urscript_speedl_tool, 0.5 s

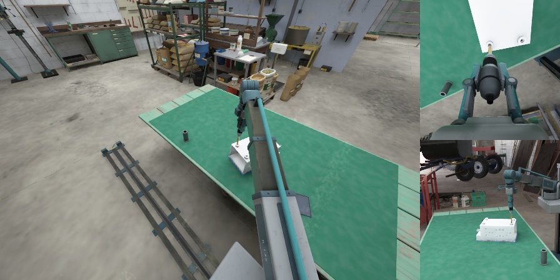R 175 518 604, 0 100 -1, 31 -1 -95, 29. Base. Head 44 46. Camera 811, 0 72 70, 100 0 0

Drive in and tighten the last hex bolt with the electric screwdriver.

speedl(in_tool([0.000, 0.002, 0.004, 0.00, 0.00, 0.00]), a=5)
rq_move(255)
set_base([0.000, 0.000, 0.000])
set_head([0.00, 0.00])
